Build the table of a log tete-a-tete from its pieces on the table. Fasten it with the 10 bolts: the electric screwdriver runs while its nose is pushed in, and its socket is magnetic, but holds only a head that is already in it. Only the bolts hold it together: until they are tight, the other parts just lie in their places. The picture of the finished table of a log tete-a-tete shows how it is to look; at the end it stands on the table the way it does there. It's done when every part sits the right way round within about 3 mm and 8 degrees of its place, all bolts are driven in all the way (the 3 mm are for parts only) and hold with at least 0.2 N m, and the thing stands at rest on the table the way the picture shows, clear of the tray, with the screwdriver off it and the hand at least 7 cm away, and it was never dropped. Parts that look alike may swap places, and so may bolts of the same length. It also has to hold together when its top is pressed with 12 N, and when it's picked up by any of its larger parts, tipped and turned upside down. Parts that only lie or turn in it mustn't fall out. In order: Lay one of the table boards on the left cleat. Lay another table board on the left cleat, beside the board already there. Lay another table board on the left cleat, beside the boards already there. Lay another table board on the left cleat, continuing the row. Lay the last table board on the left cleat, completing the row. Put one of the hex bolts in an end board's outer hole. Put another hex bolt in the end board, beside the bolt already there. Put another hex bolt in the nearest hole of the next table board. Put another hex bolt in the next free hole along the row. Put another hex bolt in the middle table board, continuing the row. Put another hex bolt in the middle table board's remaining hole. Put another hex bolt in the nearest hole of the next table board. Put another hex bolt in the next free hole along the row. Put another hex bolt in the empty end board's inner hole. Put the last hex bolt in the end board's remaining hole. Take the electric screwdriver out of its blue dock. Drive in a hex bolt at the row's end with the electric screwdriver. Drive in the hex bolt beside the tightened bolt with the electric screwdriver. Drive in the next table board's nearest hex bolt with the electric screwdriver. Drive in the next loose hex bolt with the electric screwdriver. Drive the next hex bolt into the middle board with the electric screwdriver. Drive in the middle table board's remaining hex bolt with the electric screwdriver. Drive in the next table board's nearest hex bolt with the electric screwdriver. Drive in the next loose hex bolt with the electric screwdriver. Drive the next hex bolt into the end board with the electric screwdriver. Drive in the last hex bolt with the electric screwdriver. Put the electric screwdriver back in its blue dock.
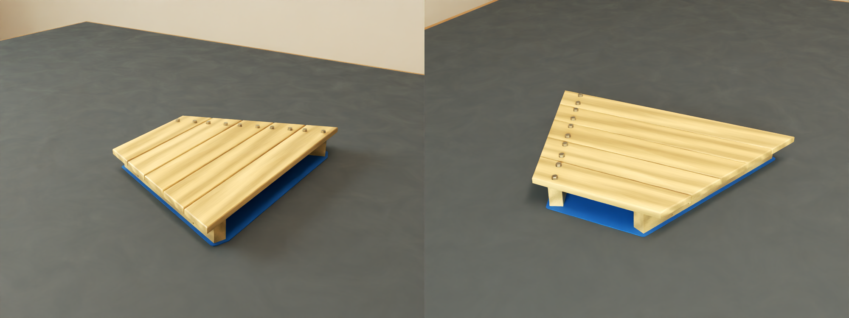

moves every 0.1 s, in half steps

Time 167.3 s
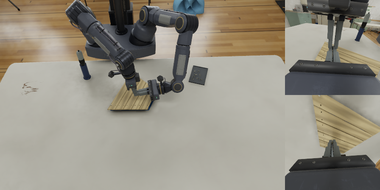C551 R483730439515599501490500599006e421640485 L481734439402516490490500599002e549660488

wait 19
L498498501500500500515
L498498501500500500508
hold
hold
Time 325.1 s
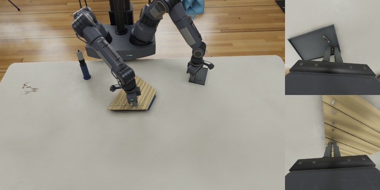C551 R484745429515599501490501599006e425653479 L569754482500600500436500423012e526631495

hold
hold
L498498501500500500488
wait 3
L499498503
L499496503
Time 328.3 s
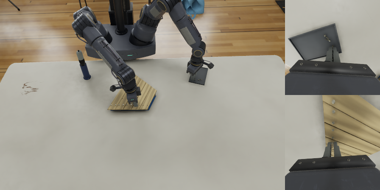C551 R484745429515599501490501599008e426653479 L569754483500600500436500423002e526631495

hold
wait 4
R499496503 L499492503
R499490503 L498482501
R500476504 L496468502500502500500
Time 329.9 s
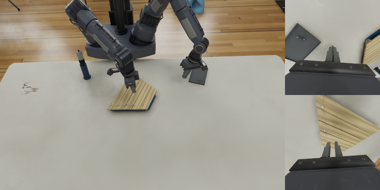C551 R482726438515599500490501599014e420637487 L552741474470595497411471465002e529624505

R498496505 L423492458471560535500
L426488459466556535500
L426486459462554535500
L428486460459550534500
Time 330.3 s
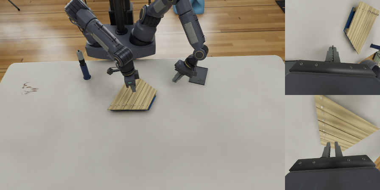C551 R482725439515599501490501599014e420637487 L536739465444583494417445513002e537628504

L428488460454548534500
L427488458450546534500
L429488457446544531500
L432488458446538530500
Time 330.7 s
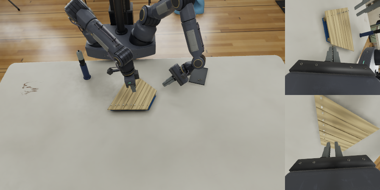C551 R483725439515599501490501599014e420637487 L521737456423564492445441558002e544635501

L430486459442536531500
L428486460440532532500
L428486460437528531500
L429488462438522529500
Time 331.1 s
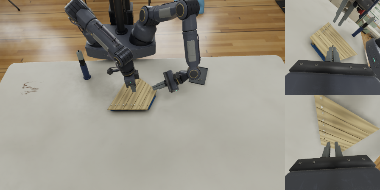C551 R482725439515599501490501599014e420637487 L505734447408539491475464590002e550646496

L428490464440518528500
L427492467449512523500
L428494473462508517500
L435498481478504509500
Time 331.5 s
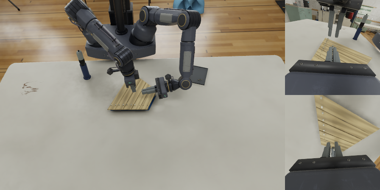C551 R483725439515599501490501599014e420637487 L490733440402518490489496599002e552657491

L445500489491500504500
L462500495496500502500
L477502498
L488502499
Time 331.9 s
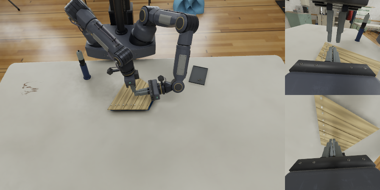C551 R482725439515599501490501599014e420637487 L482733439402515490490500599002e550660488

hold
hold
hold
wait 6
R499504503
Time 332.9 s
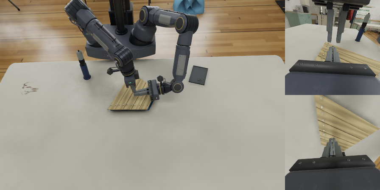C551 R483725439515599501490501599014e420637487 L481733438402515490490500599002e549660488

R499512503
R501518502
R501520502
R498514501
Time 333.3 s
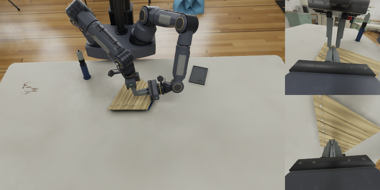C551 R483730439514599501490501599014e421639486 L481733438402515490490500599002e549660488

R498506501
hold
hold
R498498501499500498486
hold
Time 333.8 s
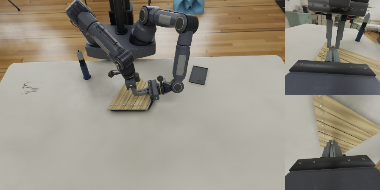C551 R483730438515599501490501599014e421639486 L481733438402515490490500599002e549660488

R497498504500500500500
hold
hold
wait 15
L500498500500498500515
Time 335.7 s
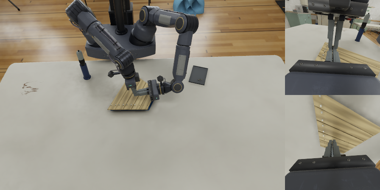C551 R483730439515599500490501599006e421639486 L481733439402515490490500599002e549660488

L500498500500498500508
hold
hold
hold
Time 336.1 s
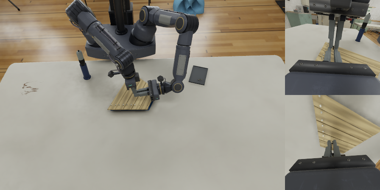C551 R483730439515599501490501599006e421639486 L481733438402515489489500599009e550660488

L497498504
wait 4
L501498502
L505498502
L515498504
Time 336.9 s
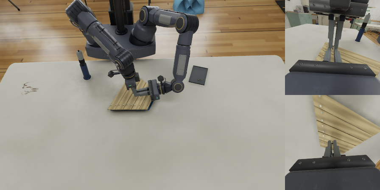C551 R483730439515599501490501599006e421639486 L482733438402515489489500599009e550660488

L530496507
R499500498 L546494511502500495503
R504504494 L561496519505500488500
R509510487 L573498526508500480500
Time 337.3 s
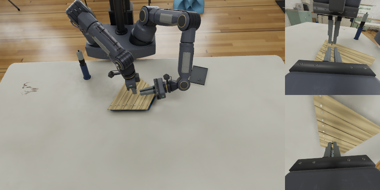C551 R483730438515599501490501599006e421640485 L492733440402519489489499599009e553657491

R518516478 L582504535512498471500
R523522470 L587506544517496462500
R524526468 L590510551519496457500
R521526474 L591510553518496455500
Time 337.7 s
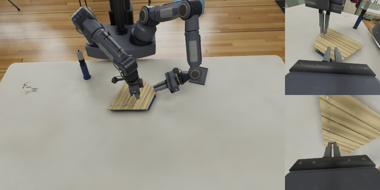C551 R487734433515599501490500599006e427648482 L508734447409540490486493599012e553645499

R513526482 L596508553517494453500
R507522492 L593504552517492453500
R501514497 L592506550517490453500
R498508501 L595510551517490453500
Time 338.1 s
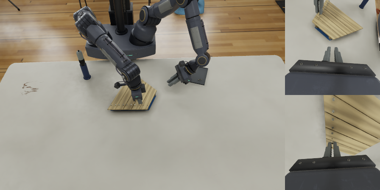C551 R490740429515599501490501599006e430653480 L532736459432572492475487596012e548632507

L598510552515490454500
L597508550513490455500
L600506553512488453500
L598504552512488453500
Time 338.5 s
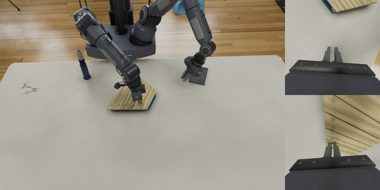C551 R490741429515599501490501599006e430653480 L551738468456590495464488593012e544626512

L598504552512488452500e470480504
L592506550509488455500
L578514544506488463500
L560524535505492470500
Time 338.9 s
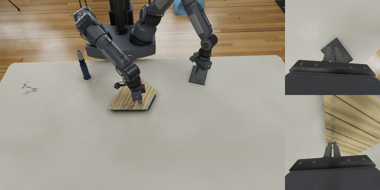C551 R490741429515599501490501599006e430653480 L574740479490600499452497587012e540622513

L536532522504496480500
L518530513502498490500
L505524506500498496500
L499514503
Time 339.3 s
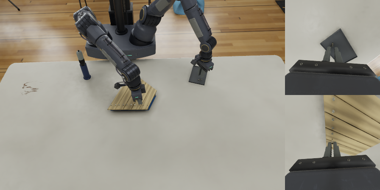C551 R490741429515599501490501599006e430653480 L580746482499600500449500586012e541625510

L496506502
hold
hold
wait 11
R498500501
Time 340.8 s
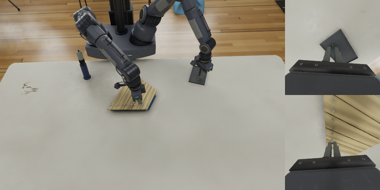C551 R490741429515599501490501599006e430653480 L579748482500600500449500586012e541626509

R498506501
R498510501
R498508501
R498506501
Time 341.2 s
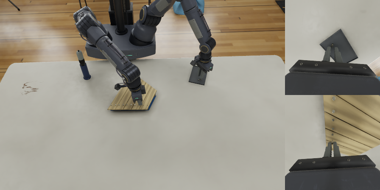C551 R490743429515599501490501599006e430654480 L579748482500600500449500586012e541626509

hold
R496502502
R497502504
hold
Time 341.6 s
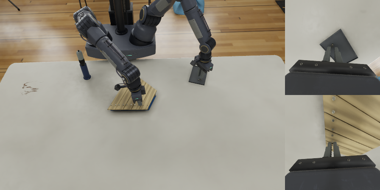C551 R490744429515599501490501599006e430654479 L579748482500600500449500586012e541626509

R499502503
hold
R498502501
R498502501
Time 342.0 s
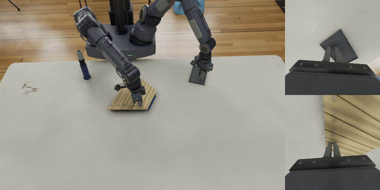C551 R490744429515599501490501599006e430655479 L579748482500600500449500586012e541626509

R499502503
R499502503
R499504503
hold
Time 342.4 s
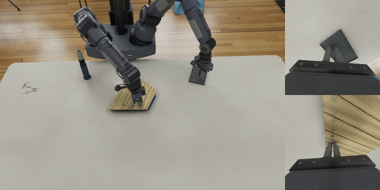C551 R490745429515599501490501599006e430655479 L579748482500600500449500586012e541626509

hold
hold
hold
hold
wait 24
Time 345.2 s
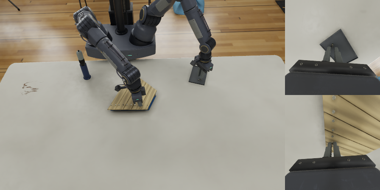C551 R490745429515599501490501599006e430655479 L579748482500600500449500586012e541626509

hold
hold
hold
hold
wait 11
